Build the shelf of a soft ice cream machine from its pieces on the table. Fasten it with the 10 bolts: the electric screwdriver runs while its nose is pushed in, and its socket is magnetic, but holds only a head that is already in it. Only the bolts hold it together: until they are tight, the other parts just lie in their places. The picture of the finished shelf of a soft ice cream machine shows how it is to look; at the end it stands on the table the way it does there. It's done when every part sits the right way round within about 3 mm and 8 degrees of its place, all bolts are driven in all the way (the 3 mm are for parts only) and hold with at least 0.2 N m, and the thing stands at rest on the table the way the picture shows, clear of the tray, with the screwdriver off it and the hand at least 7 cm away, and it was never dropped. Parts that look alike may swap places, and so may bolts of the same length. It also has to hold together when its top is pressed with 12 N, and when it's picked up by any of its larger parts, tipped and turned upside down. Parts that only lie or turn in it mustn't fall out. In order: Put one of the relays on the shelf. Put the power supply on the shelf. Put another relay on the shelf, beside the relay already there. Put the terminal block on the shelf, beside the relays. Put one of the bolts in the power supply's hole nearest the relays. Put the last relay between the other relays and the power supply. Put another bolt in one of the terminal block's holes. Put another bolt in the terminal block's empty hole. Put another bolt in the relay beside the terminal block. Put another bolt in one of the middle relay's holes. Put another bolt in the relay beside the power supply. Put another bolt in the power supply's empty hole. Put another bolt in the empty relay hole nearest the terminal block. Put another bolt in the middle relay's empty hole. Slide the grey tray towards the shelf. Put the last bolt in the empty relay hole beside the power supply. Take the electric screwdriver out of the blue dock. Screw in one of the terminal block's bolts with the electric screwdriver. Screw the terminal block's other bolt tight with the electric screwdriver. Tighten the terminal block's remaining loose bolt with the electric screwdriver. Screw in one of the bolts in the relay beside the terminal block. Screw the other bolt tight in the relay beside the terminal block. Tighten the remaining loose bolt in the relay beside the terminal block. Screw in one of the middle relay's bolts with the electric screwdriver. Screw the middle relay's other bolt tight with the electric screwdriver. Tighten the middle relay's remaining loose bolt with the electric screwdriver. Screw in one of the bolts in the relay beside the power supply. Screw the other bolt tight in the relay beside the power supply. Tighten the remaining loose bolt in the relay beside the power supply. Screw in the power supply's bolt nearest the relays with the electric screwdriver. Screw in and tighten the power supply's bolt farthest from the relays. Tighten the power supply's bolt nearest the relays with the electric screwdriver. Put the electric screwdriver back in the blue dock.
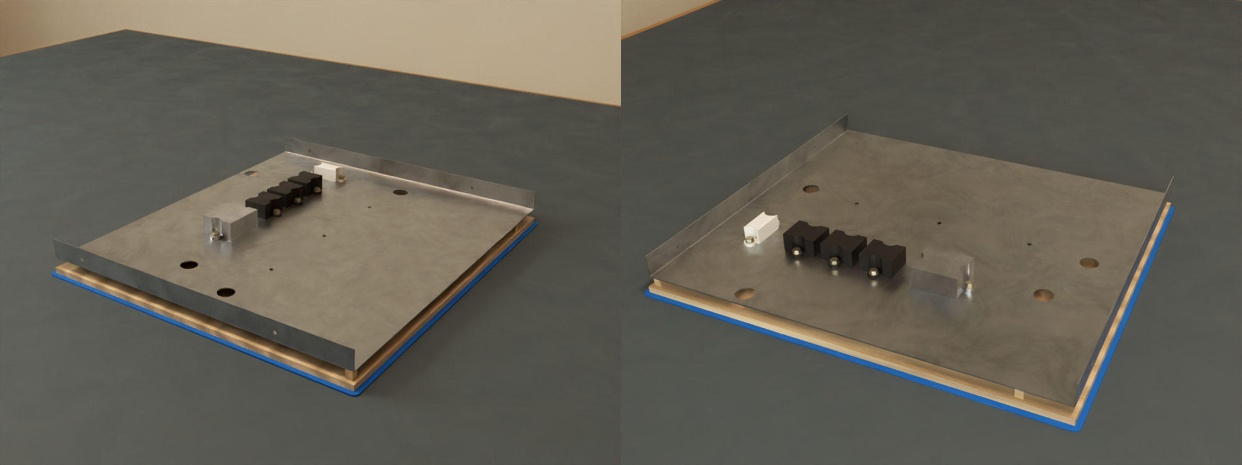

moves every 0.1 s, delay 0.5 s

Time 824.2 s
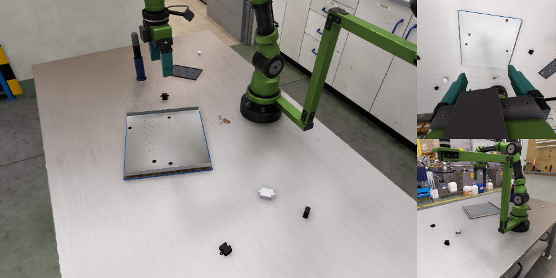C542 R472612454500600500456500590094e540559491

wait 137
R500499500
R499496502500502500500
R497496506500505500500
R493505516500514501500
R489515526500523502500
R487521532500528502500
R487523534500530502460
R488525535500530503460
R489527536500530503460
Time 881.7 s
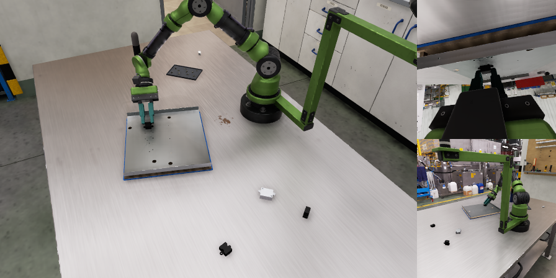C542 R451679471511570430599500515022e500584508

hold
R501502498
R503502499
R504502499
R503502501
R502502502
R501502503
R500502503
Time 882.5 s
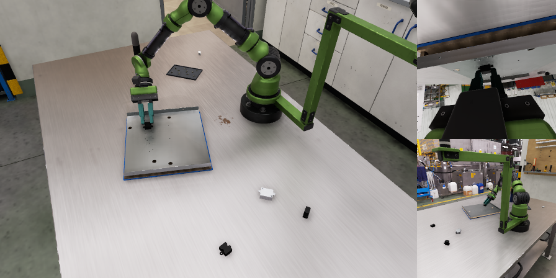C542 R451679470511570430599500515022e500584508

R498502503
R497502502
R498501499
R500501498
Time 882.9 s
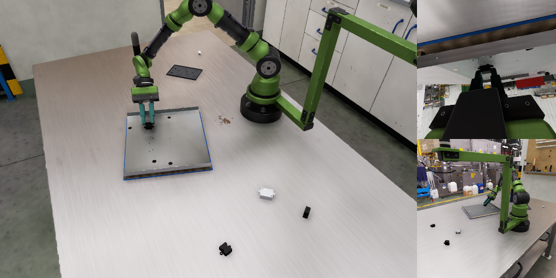C542 R451679470511570430599500515022e500584508

hold
hold
hold
hold
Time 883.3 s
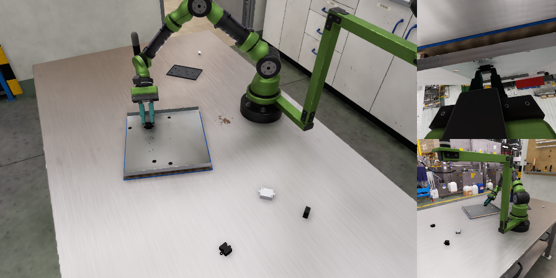C542 R451680471512570430599499516022e500585508

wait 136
R500501499500500500515
R500501498500500500509
hold
hold
hold
R500500500
hold
hold
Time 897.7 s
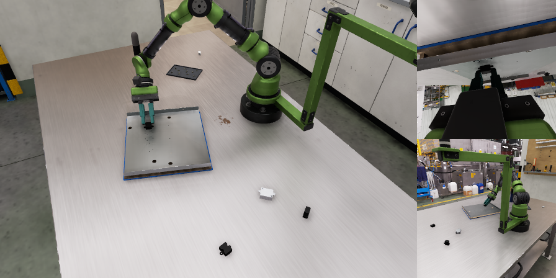C542 R451680471511571430599500516022e500584508

hold
hold
R500499500
R500494500
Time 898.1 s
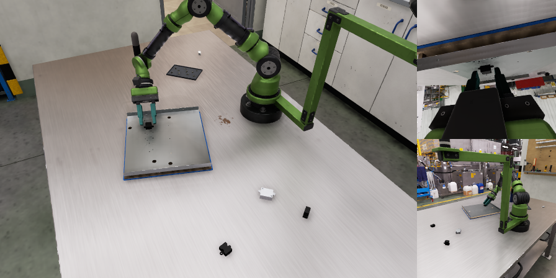C542 R451680470511571430599500516037e500585508

R501487499501501500500
R509484493508502501500
R519484485518502502500
R527485478525502503500
R532486475528503503531
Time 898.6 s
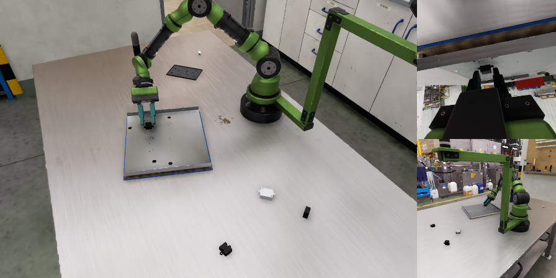C542 R451680471511571430599500516031e500585508

R533487473525504503500
R533489470521505503500
R532491467517505502500
R531493464514505501500
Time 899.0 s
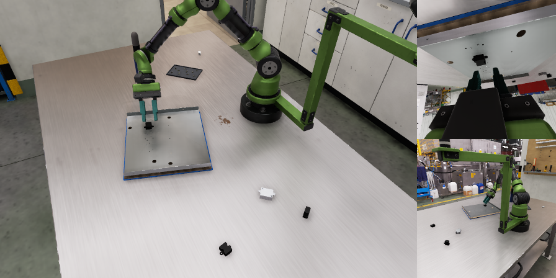C542 R455674467509579440599499513031e508576501

R531494463511505500500
R532495462508505500500
R533496463506505499500
R535497464505504499500
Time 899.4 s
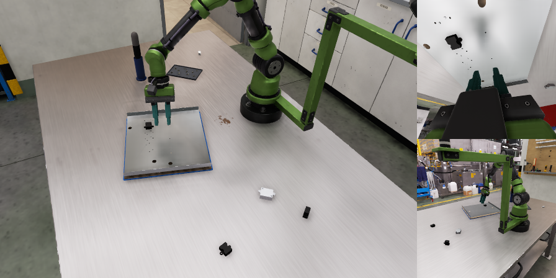C542 R469668455502596472600500508031e527565487

R537498466504504500500
R539499468503505500500
R540500470502505500500
R541502472502504499500
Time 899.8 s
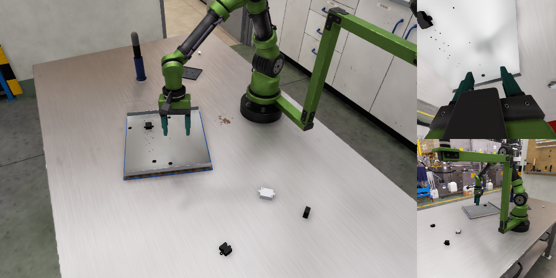C542 R482665439500599489600500501062e536563479

R543503474502504499500
R545504476503505499500
R546505479504505499500
R546506481505504499500
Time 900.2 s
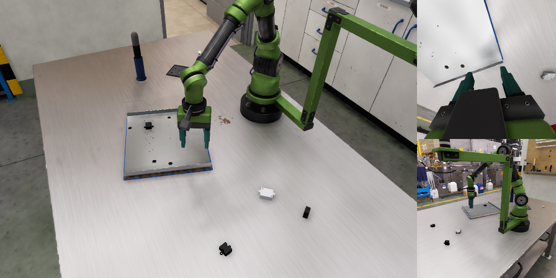C542 R498664424499600496600500494062e543563473

R546508480507504499500e508510481
R545510480509505498500
R540512479512505497500e499521469
R537513479513504497500
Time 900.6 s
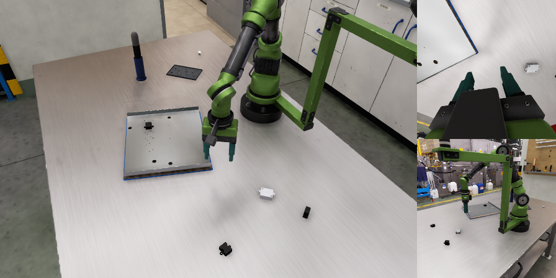C542 R517666412500600500599500487062e549564468

R527510484510503498500
R519507489507501498500e499517482
R508503494504501499500
R502501498
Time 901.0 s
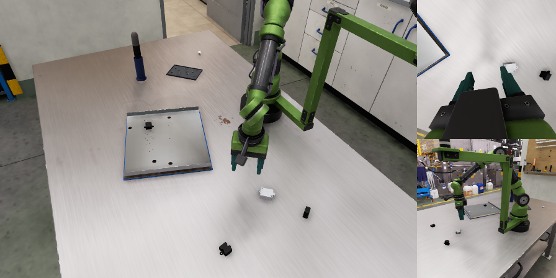C542 R536669404502599510598500480062e553569460

hold
hold
hold
hold
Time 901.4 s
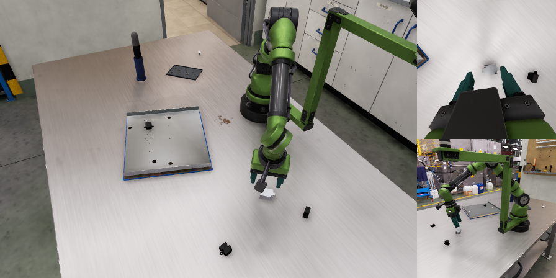C542 R549673396506596526597500476062e553578448

hold
hold
hold
hold
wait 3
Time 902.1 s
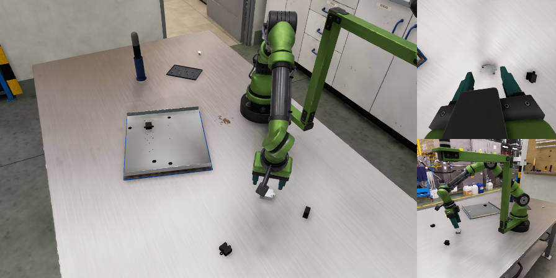C542 R549674396507596527597500475062e553579447

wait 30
R500501500503500499500
R500502500507500498500
R501504500514500497500
R501506500520501495500
R501507500523500494500
R501507500523500494500
R502506500518501496500
R502504500513501497500
R501502500507500498500
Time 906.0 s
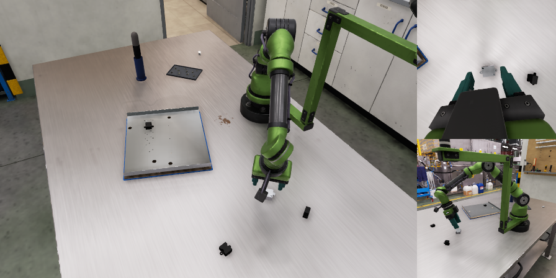C542 R549674396509592537597500475062e552584442

hold
hold
hold
hold
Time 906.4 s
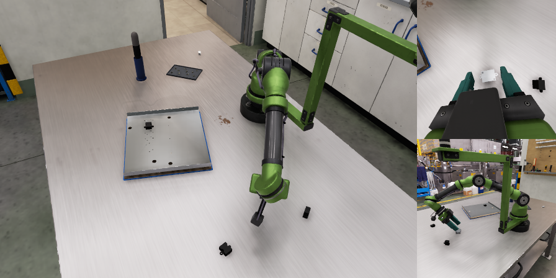C542 R550677396517575564597500475062e550605430

hold
hold
hold
hold
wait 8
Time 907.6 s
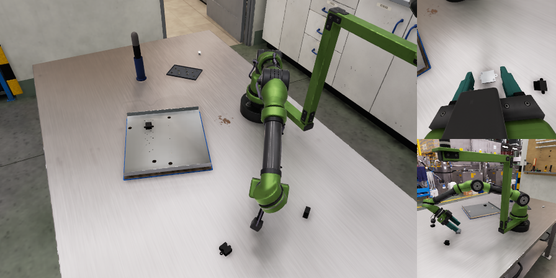C542 R550678395518571568597500475062e550610429

hold
R500503500
R500508500
R500512500
R499514500
R500513499
R500509499
R500505500
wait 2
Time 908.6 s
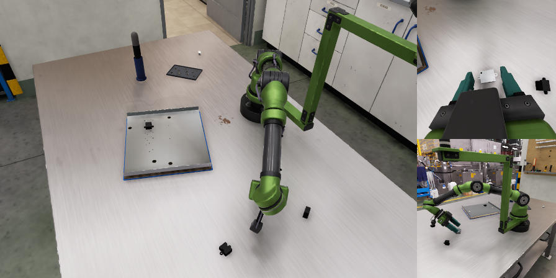C542 R550680396518571568597500474062e550611428

R500500500500500500493
hold
hold
hold
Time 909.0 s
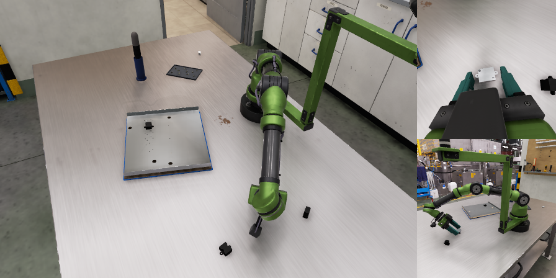C542 R550685395518571568597500475062e550614427

hold
R500500500500500500493
hold
R500500500500500500493
hold
R500500500500500500493
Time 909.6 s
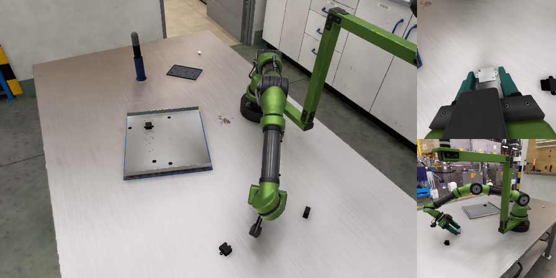C542 R550685395518571568597500474055e550614427

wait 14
R500498500
R499493500499498500500e497495502
R497489501498494500500
R493489502494485500500e499477508
R490491503490476499500
R488493503488472499500
R488494503487470498500
